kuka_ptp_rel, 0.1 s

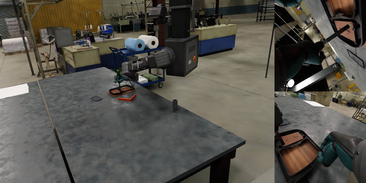R joints 40 30 -40 77 47 -54 27, 670 -171 76, -3 34 -94, 100 8 0, 1, tips 18 35 106, 18 60 108, 7 43 74, -10 40 66. L joints 74 2 -113 67 -5 -86 28, 683 53 159, 57 82 -6, -82 58 3, 0, tips 35 -64 103, 20 -38 68, 5 -37 67, -10 -34 62. Torso joints 341. Base. Camera -609 1517 772, 53 -77 -36, -84 -54 -8

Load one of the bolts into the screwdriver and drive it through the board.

R: GRIP(1.4)
